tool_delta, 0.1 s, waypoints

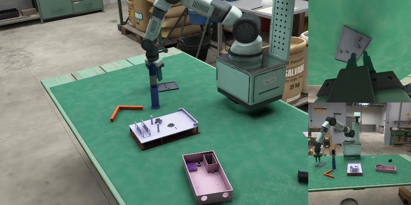R -41 797 1821, 13 98 15, -73 0 68, 24. Camera 854, -4 46 89, 100 8 0

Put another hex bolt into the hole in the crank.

R500501501500500497500
